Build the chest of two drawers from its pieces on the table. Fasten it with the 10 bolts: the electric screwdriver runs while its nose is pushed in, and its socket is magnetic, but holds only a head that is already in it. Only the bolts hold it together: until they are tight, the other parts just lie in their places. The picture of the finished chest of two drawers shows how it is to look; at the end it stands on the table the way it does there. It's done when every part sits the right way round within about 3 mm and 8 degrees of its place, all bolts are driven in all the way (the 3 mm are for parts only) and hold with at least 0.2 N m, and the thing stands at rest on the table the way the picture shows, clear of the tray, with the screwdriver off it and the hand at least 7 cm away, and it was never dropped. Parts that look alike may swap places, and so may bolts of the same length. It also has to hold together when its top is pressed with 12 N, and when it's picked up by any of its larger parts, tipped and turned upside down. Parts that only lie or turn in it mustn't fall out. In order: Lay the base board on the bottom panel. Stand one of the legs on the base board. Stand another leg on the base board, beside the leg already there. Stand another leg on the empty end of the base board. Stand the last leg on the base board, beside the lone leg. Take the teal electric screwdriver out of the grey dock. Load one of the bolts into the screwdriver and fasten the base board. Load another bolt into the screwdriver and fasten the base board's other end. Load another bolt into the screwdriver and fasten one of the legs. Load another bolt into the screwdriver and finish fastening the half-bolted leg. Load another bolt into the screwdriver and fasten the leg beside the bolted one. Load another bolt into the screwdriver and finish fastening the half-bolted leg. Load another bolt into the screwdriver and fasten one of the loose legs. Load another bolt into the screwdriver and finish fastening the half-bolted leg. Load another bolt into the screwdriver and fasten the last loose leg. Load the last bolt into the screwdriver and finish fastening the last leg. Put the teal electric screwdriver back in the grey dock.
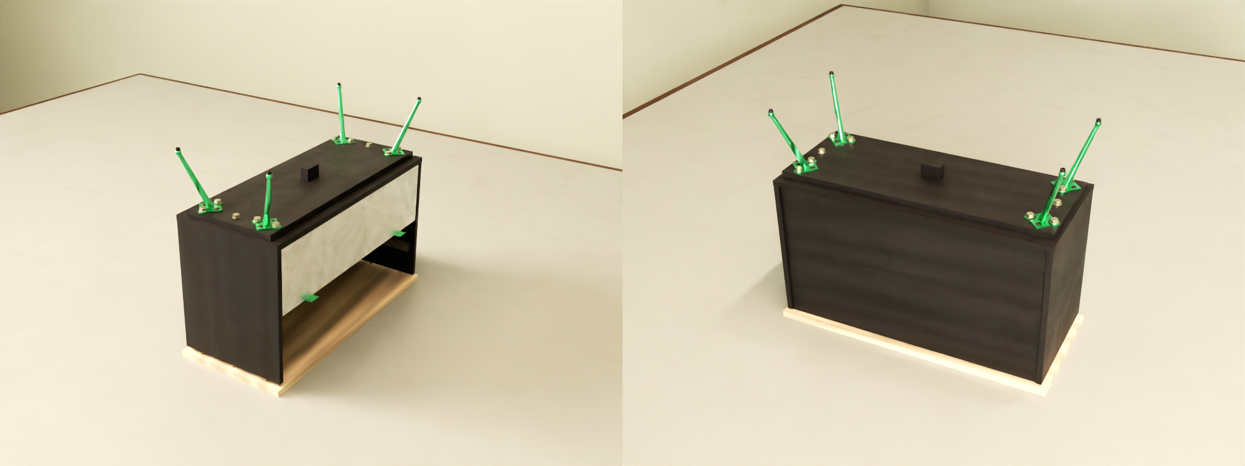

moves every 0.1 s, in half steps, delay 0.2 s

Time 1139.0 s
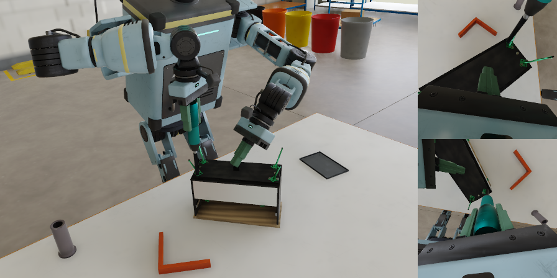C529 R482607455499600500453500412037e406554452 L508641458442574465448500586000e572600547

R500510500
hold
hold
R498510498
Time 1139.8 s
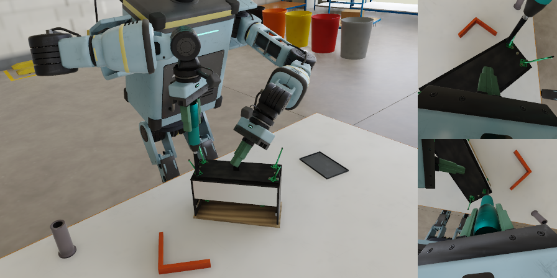C529 R482607455499600500453500412037e406553452 L508641458443574465448500586000e571599547

hold
hold
hold
hold
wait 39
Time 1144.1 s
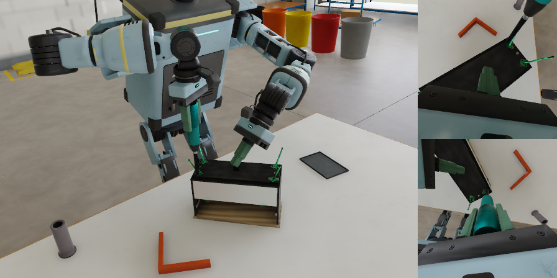C529 R482607455499600500453500412037e406553452 L508641458443574465448500586000e571599547

hold
hold
hold
hold
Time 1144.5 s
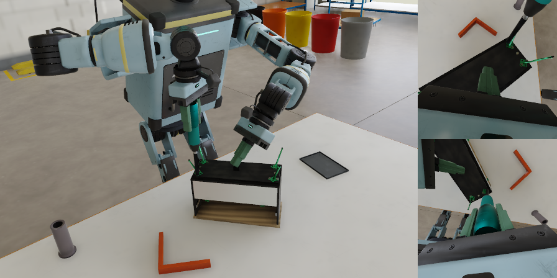C529 R482607455499600500453500412037e406553452 L508641458443574465448500586000e571599547

hold
hold
hold
hold
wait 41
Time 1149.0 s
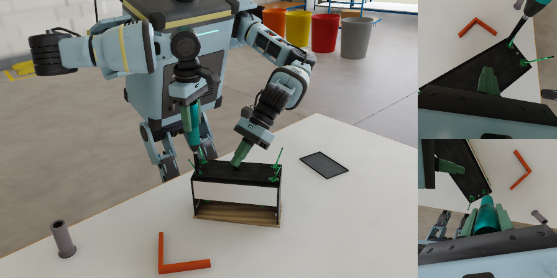C529 R482607455499600500453500412037e406553452 L508641458443574465448500586000e571599547

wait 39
R498500500
R498482500
R498458502
R497430503
R500416502 L503500503
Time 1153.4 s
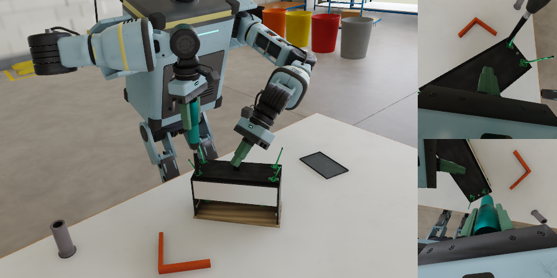C529 R482603455499600500452500412037e405551453 L508641458442574466449500586000e572600547

R502416498e510462510 L503490505
R505428497 L507474508e512486503
R504448501e507472508 L510460508
R500484502 L521472519e531496509
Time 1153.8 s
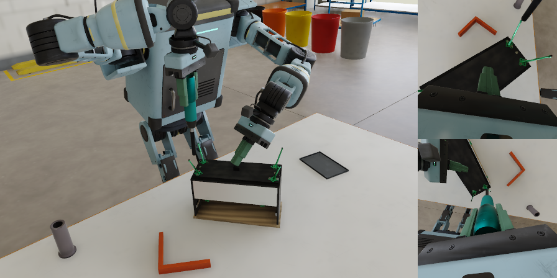C529 R482584455499600500453499412037e407544455 L509636458443574465449501586000e572596547

R502474500e498480508 L532434513
L539474537505500497500
L552464546504500493500
L560490564510500490500
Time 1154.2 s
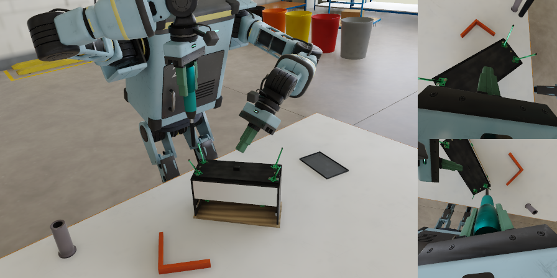C529 R482581455498600500453500412037e407542455 L515628463444575465448501586000e579592551

L566496572511498488500
R500498500 L570498576511498486500
L569500580511498486500
L569502580511500486500
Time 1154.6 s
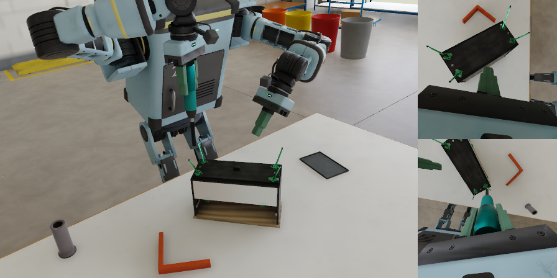C529 R482582455498600501452500412037e407542455 L529626477451582470447500585000e590588563

L571504579511500486500
L572502577513498486500
L572500577514498484500
R500498500 L570502576512498484500
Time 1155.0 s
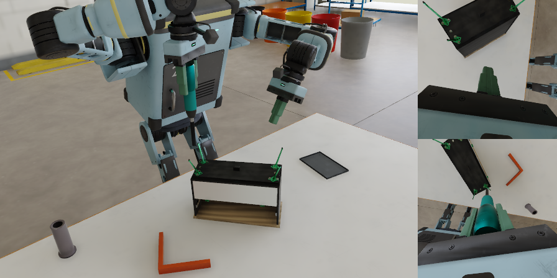C529 R482582455498600500452500412037e407542455 L544626494461589476446499584000e599584577

L570504574511498486500
L572502577511498486500
L573496579512498484500
L571494579512498484500e516474571
